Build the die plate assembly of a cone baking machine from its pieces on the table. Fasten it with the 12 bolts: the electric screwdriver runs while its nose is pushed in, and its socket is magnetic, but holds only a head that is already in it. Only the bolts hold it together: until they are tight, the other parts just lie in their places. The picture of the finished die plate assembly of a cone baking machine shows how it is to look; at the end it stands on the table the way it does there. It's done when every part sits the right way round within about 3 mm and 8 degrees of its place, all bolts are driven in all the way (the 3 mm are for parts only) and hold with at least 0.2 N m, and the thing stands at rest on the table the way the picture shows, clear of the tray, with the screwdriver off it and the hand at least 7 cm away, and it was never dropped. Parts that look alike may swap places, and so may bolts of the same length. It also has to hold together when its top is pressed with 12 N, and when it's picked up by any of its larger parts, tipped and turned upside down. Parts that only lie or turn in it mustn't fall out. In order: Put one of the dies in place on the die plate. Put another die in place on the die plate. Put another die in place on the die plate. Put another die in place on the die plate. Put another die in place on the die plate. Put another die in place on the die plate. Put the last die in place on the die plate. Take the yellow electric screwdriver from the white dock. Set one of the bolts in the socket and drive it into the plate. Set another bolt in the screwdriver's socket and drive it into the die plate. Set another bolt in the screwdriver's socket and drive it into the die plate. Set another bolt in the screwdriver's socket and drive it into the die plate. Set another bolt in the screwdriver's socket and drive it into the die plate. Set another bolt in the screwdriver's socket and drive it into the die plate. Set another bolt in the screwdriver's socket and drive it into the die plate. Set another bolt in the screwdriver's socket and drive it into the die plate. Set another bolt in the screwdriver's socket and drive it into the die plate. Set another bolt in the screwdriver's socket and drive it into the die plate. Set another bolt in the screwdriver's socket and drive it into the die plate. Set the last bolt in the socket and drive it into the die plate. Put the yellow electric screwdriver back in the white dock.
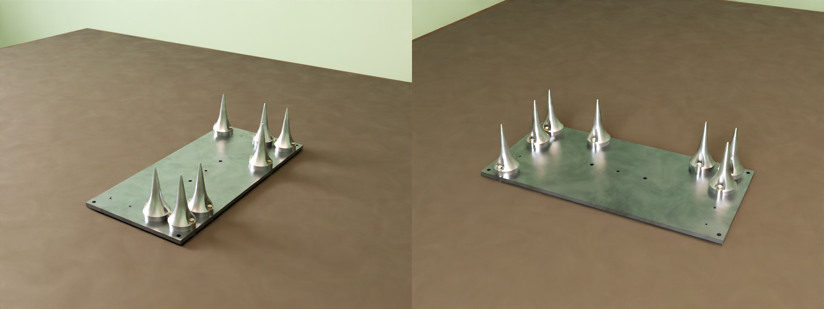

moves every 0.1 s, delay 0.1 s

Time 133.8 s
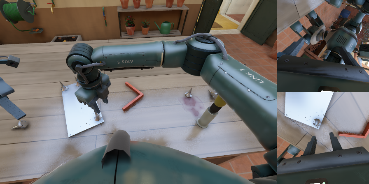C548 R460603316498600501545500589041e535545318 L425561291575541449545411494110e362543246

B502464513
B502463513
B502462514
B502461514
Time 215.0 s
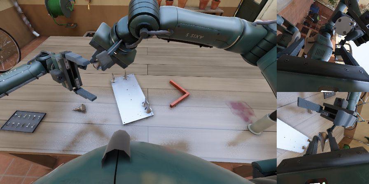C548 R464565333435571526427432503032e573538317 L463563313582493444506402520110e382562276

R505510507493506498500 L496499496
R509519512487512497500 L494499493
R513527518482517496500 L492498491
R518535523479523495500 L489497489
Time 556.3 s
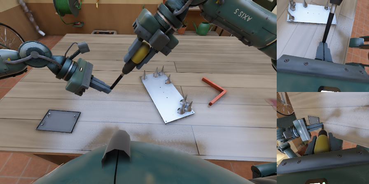C548 R489557326438579494578562509035e592542309 L471583323568573508512499401001e375541272

hold
hold
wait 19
L500500500500500500514
L500500500500500500508
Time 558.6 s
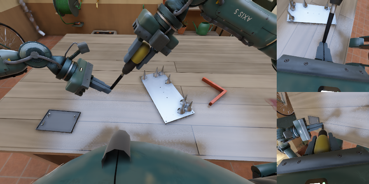C548 R489557326438579494578562509035e592542309 L471583323568572508512499401001e375541272

hold
hold
hold
R502497500 L498501500500499500500
R505494501500500500500 L494502499
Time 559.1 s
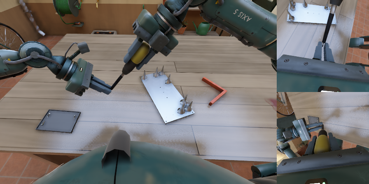C548 R489557326439579494578562509035e592542310 L471583323568573508512499401008e375541272

R512492506500500498500 L486505498497497502500
R518491512501500495500 L478507497493494504500
R527493521501500492500 L470511496489490507500
R533496528502500488500 L462515495487486510500
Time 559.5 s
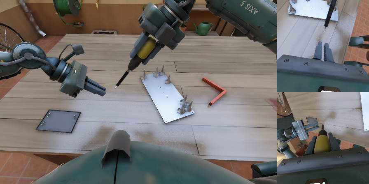C548 R495555329443582495581558510035e593540309 L464586322565576507519493402008e373541269

R538501534502500486500 L458517495485483511500
R539504538503500484500 L458518495485480512500
R540506539503500483500 L458518495485479513500
R540506539503500483500 L457517494486479513500e495493488
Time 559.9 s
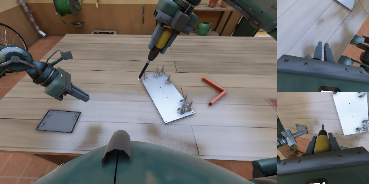C548 R513556346464593497593536511035e592534309 L445594320548588505549478416008e368539261

R540504538503501483500 L456516494487478513500
R540504538503501483500 L456516494489478513500
R537506535503500484500e490486503 L456516494490477513500
R534508532502500486500e492485502 L456517494491477513500
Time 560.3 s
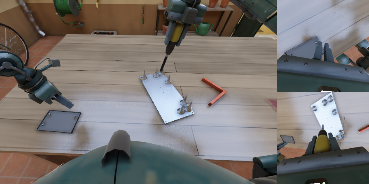C548 R528560359484599500598516511035e589531310 L429600318532595502574477437008e367538257

R528512525502500489500 L457517494492476514500
R521518518502500492500 L457517494493476514500
R512525511502500495500 L459518494494477513500
R504528505501500497500 L463518495496480512500
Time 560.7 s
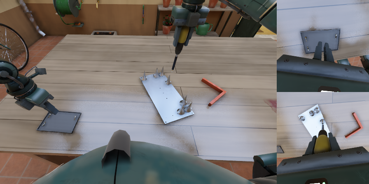C548 R539569369499600503599501512035e587530311 L409609316511599499596489473008e365539252

R500527501 L471517497498484510500
R500524500 L480515498499488507500
R500518500 L488512499499493504500
R500513500 L494509499
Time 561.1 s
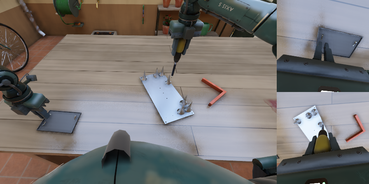C548 R539578369500600503599500512035e588534311 L400615315501600498600499490008e365540251

R500506500 L498505500
L500502500
hold
hold
hold
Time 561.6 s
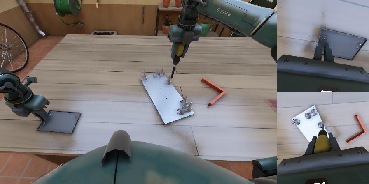C548 R539581369500600503599500512035e588536311 L400617315500600497600500491008e365540252

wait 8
R499500500
R499501500
R500502500
R500502500
R499503500
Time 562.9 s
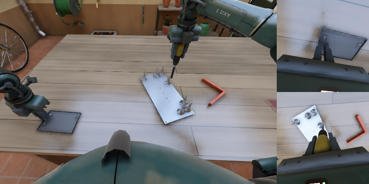C548 R539582369500600503599500512035e588536311 L400617315500600497600500491008e365540252

R498503500
R499503500
R500502499
R500503499
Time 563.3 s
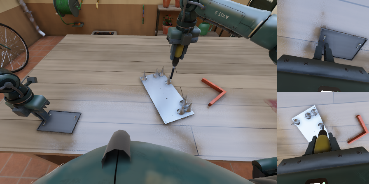C548 R539583369500600503599500512035e588537311 L400617315500600497600500491008e365540252

R500504500
R500504500
R500505500
R500506500
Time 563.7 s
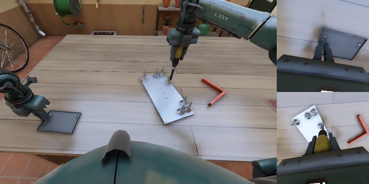C548 R539584369500600503599500512035e588537312 L400617315500600497600500491008e365540252

hold
R501505500
hold
hold
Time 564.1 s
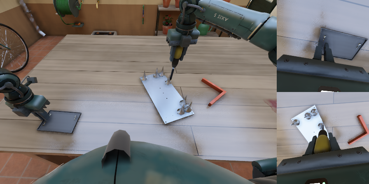C548 R539585370500600504599500512035e589537312 L400617315500600497600500491008e365540252

hold
hold
hold
hold
